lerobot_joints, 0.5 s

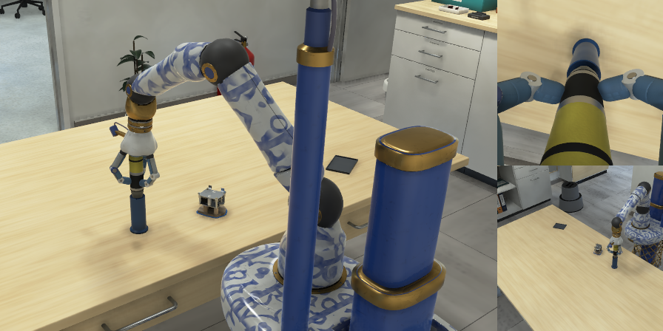R joints -35 32 -27 92 21 57 105, 546 151 139, 4 8 -100, -25 -97 -8, 29, tips 0 -23 132, 23 12 132, -16 9 132. Torso joints 455. Base. Camera -744 821 884, 70 -56 -43, -61 -79 3
{"j1.pos": -34.6, "j2.pos": 32.1, "j3.pos": -26.6, "j4.pos": 92.0, "j5.pos": 21.2, "j6.pos": 57.0, "j7.pos": 105.0, "grip.pos": 20, "thumb_x.pos": 0.0, "thumb_y.pos": -22.7, "thumb_z.pos": 132.0, "index_x.pos": 23.0, "index_y.pos": 11.7, "index_z.pos": 131.9, "middle_x.pos": -16.3, "middle_y.pos": 8.8, "middle_z.pos": 131.9, "t1.pos": 455.2, "forward.pos": 0.0, "left.pos": 0.0, "turn_left.pos": 0.0}

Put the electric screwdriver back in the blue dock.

{"j1.pos": -34.5, "j2.pos": 32.1, "j3.pos": -26.6, "j4.pos": 92.2, "j5.pos": 21.2, "j6.pos": 56.9, "j7.pos": 105.0, "grip.pos": 30, "thumb_x.pos": 0.0, "thumb_y.pos": -31.6, "thumb_z.pos": 132.4, "index_x.pos": 29.8, "index_y.pos": 15.8, "index_z.pos": 134.4, "middle_x.pos": -26.2, "middle_y.pos": 14.6, "middle_z.pos": 132.3, "t1.pos": 455.3, "forward.pos": 0.0, "left.pos": 0.1, "turn_left.pos": 0.0}
